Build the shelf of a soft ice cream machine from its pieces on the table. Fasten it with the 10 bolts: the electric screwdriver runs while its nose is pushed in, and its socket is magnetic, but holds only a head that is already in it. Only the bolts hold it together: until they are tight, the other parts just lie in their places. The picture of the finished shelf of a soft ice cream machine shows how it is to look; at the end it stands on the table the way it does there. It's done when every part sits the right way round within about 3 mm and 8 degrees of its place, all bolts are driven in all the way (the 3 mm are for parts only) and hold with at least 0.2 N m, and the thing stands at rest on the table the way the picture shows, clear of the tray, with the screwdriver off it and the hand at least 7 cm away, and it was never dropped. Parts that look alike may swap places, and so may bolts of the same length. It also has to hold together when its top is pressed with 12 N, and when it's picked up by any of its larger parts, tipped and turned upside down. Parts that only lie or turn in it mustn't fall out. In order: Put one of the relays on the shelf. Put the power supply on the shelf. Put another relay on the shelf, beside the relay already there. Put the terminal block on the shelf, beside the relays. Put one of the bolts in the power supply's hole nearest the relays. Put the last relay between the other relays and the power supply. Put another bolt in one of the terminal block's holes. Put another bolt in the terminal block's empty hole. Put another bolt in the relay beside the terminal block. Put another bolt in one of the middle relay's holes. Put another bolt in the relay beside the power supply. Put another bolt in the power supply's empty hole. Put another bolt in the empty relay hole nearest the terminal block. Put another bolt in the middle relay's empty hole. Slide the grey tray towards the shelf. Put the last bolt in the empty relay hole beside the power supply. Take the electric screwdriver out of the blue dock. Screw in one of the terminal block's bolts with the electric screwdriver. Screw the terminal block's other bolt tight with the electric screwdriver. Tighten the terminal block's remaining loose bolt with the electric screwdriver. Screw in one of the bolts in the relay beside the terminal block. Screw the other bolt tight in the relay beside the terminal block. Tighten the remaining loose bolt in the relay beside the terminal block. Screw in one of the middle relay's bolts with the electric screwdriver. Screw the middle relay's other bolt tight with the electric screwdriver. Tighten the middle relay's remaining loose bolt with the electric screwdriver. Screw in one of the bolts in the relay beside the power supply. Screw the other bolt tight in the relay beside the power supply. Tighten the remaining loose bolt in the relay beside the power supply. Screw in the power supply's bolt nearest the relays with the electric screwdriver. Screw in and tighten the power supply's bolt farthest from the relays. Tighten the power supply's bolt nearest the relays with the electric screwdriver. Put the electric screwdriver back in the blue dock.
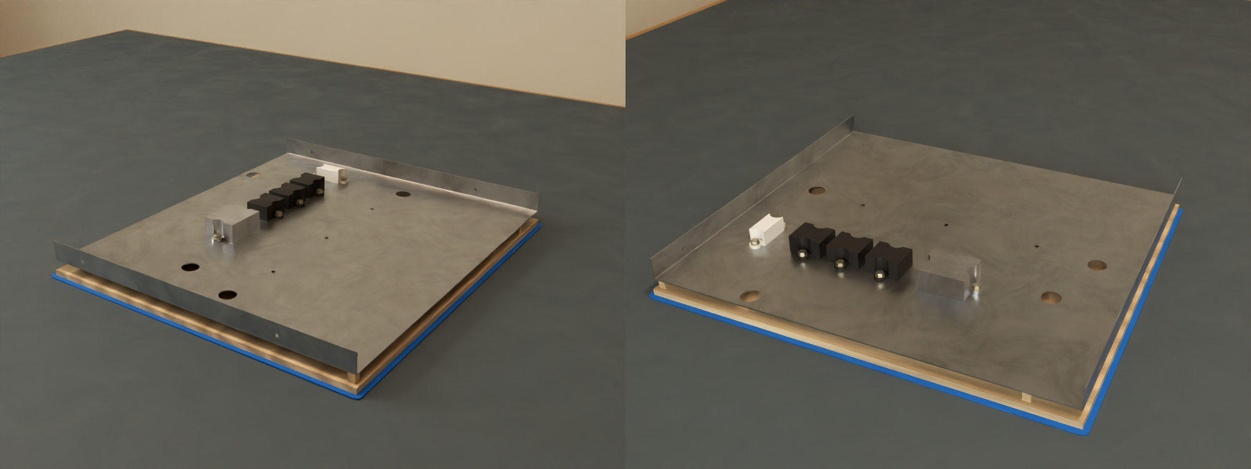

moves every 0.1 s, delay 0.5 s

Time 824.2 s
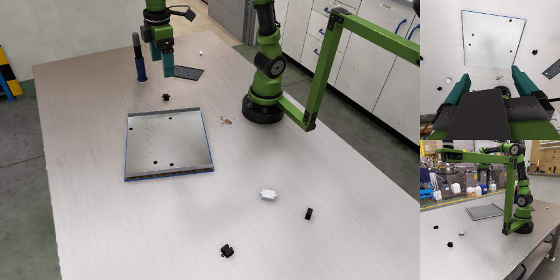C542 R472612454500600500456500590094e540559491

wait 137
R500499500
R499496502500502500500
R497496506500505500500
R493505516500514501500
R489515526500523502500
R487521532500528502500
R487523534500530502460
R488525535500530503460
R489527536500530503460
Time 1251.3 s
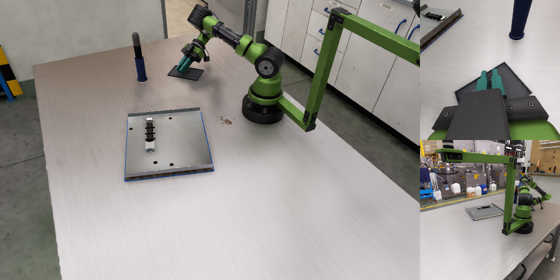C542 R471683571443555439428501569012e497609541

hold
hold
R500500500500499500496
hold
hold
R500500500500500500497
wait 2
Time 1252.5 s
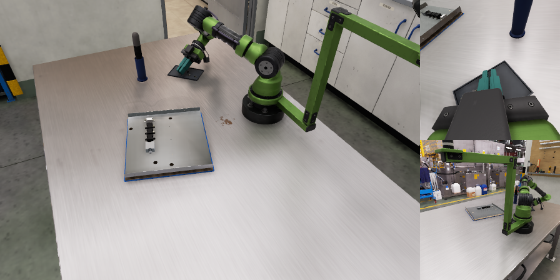C542 R471684571443555439427501568006e497610541

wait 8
R500497499501500500500
R499492496501498500500
R499488486504492498500
R498485473508483495500
R497485463511477493500
R496486459513474493500
R495487458514473494500
R493489458514473495500
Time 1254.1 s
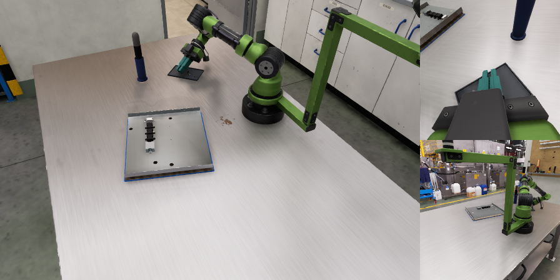C542 R471682570444555439426500568006e497609540

R492491458514473497500
R491493458515473498500
R491494458515473500500
R490496458515473502500
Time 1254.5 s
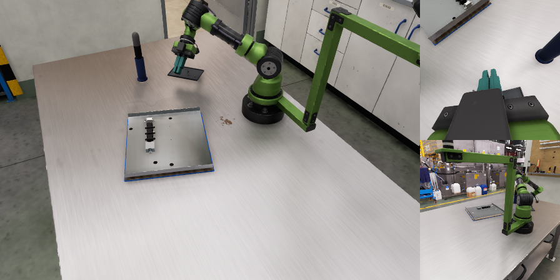C542 R470676556469569435409499542006e494600525

R491497458514473503504
R492498457514473504500
R494498456513473506500
R495500455512473507500
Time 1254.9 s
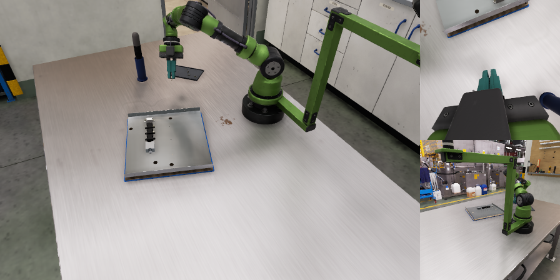C542 R465671535501585448400499497006e493593502

R497501455512474509500
R499502455511473510500
R501502455510473511500
R503502455508473512500
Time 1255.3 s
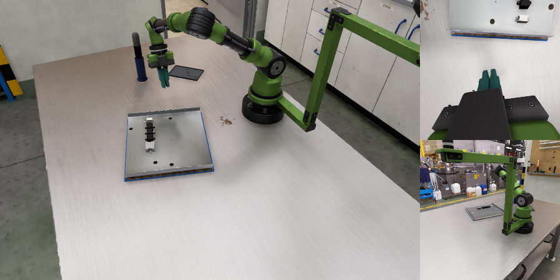C542 R462670517513595471410499457006e499590480

R505503456507473513500
R506504457506474514500
R504506457505474514500
R502508456503473514500
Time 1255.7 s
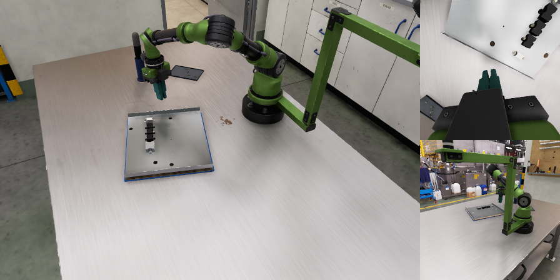C542 R460670500508599491431499428006e513588460

R500509457501473514500
R499509458501475514500
R499511468500481511500e512492504
R499511482500489506500e500491508
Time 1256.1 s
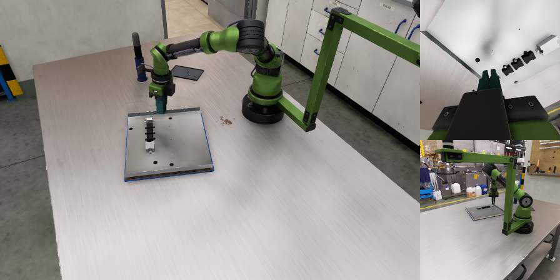C542 R462672478487599503470499405006e532586447

R499508493500495503500
hold
hold
hold
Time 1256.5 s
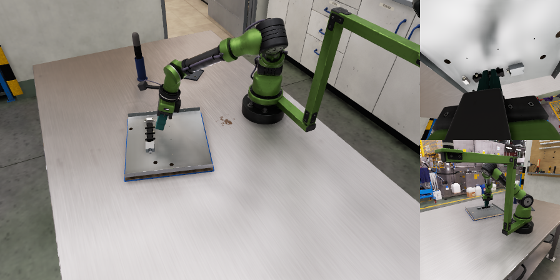C542 R462676460467594497509500400006e545584444

hold
R500500500
hold
hold
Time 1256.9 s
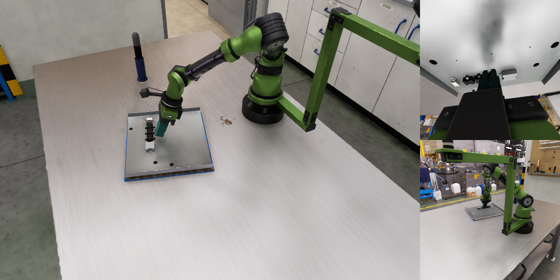C542 R462679457463593495516500401006e545582446

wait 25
R498503500500500499500
R496505499500500498500
R495506499500500498500
R496506499
R498505500500500499500
R499504500
R500504500
R500503500500500499500
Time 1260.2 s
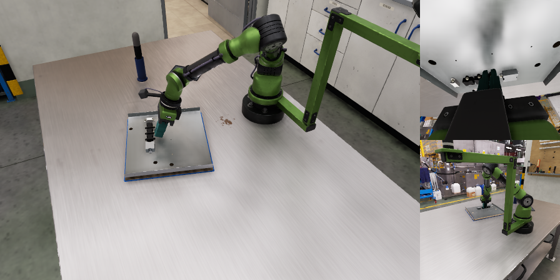C542 R461680457464593495515500401006e544583445

hold
hold
hold
hold
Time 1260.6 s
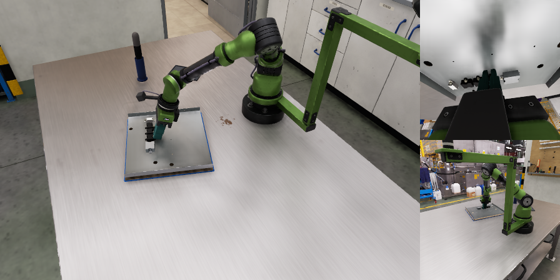C542 R460682457466594495515500401006e541585444

hold
hold
hold
hold
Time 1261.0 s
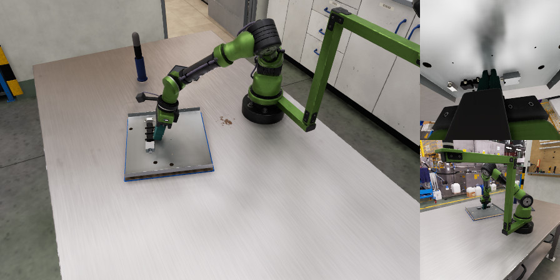C542 R460683457467594495515500401006e541585444

hold
hold
hold
hold
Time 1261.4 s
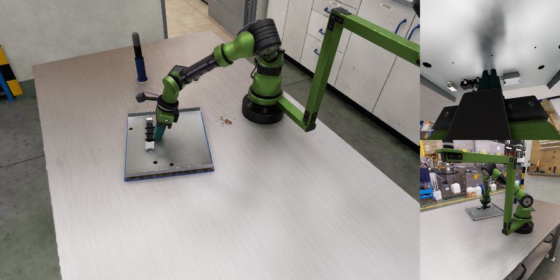C542 R460683457467594495515500401006e541585444

hold
hold
hold
hold
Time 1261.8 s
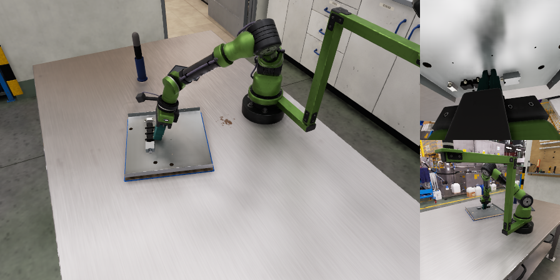C542 R460683457467594495515500401006e541585444

hold
hold
hold
hold
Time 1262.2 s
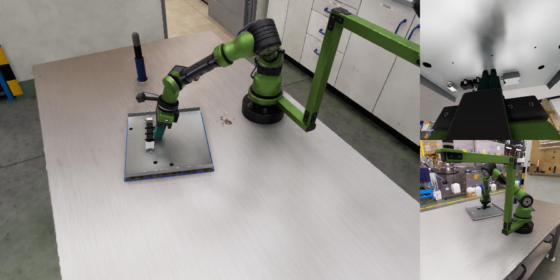C542 R460683457467594495515500401006e541585444

hold
hold
hold
hold
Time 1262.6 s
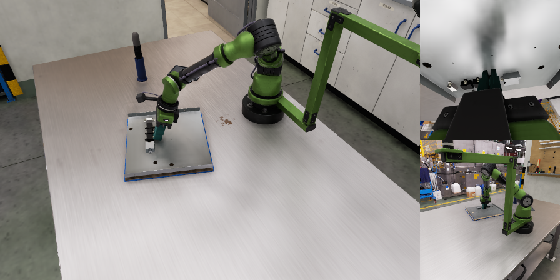C542 R460683457467594495515500401006e541585444

hold
hold
hold
hold
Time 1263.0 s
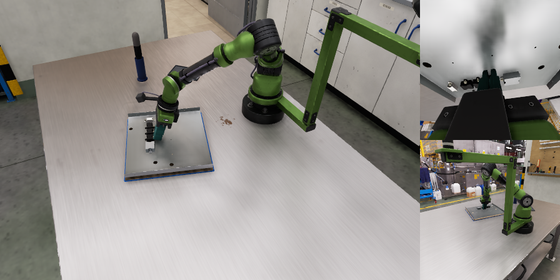C542 R460683457467594495515500401006e541585444

hold
hold
hold
hold
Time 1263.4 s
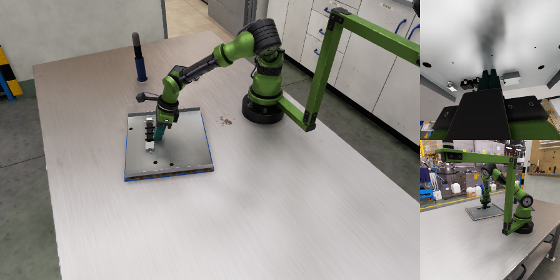C542 R460683457467594495515500401006e541585444

hold
hold
hold
hold
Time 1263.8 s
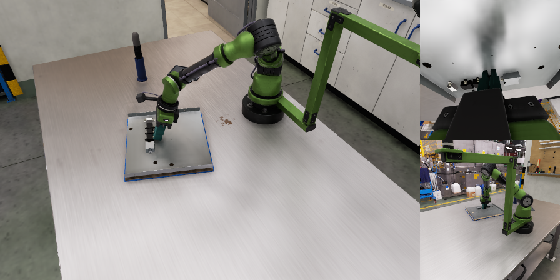C542 R460683457467594495515500401006e541585444

hold
hold
hold
hold
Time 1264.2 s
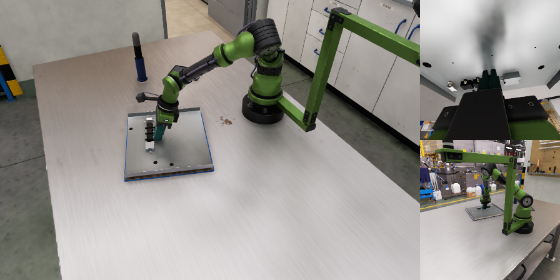C542 R460683457467594495515500401006e541585444

hold
hold
hold
hold
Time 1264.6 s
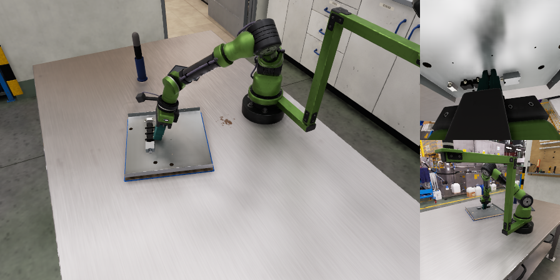C542 R460683457467594495515500401006e541585444

hold
hold
hold
hold
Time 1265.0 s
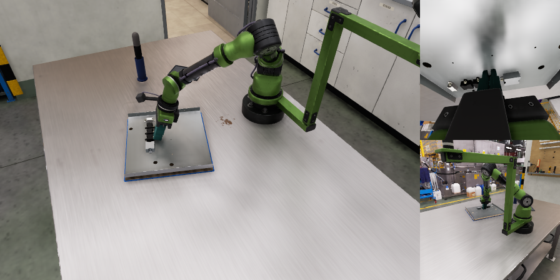C542 R460683457467594495515500401006e541585444

hold
hold
hold
hold
